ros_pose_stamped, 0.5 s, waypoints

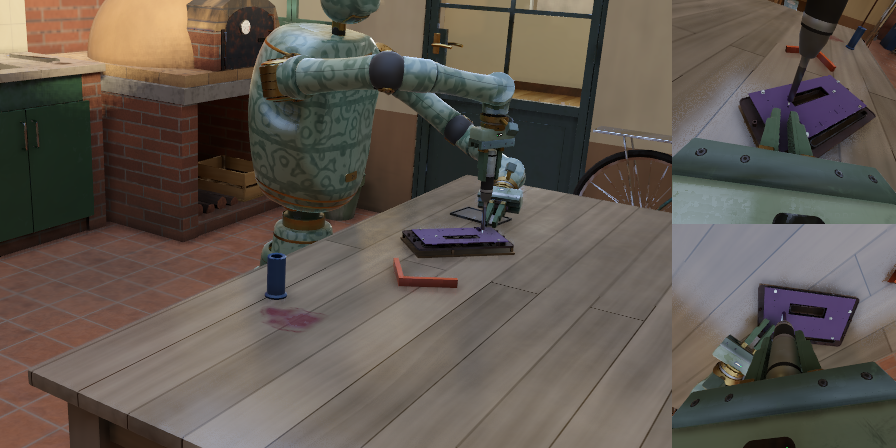R 573 -35 193, 0 0 -100, -41 -91 0, 31. L 573 14 60, 14 -90 -40, -99 -15 0, 12. Base. Camera 1324 -1947 692, -50 81 -30, 84 54 5
right_pose: {position: {x: 0.5732, y: -0.0352, z: 0.1929}, orientation: {x: 0.978, y: -0.210, z: -0.001, w: 0.000}}
right_gripper: {position: 0.0311}
left_pose: {position: {x: 0.5734, y: 0.0135, z: 0.0601}, orientation: {x: 0.635, y: -0.546, z: 0.415, w: 0.355}}
left_gripper: {position: 0.0119}
base: {forward: 0.0000, left: 0.0000, turn_left: 0.000}

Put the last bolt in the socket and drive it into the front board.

right_pose: {position: {x: 0.5723, y: -0.0341, z: 0.1871}, orientation: {x: 0.978, y: -0.210, z: -0.001, w: 0.000}}
right_gripper: {position: 0.0213}
left_pose: {position: {x: 0.5734, y: 0.0139, z: 0.0607}, orientation: {x: 0.635, y: -0.546, z: 0.415, w: 0.355}}
base: {forward: 0.0000, left: 0.0007, turn_left: 0.000}
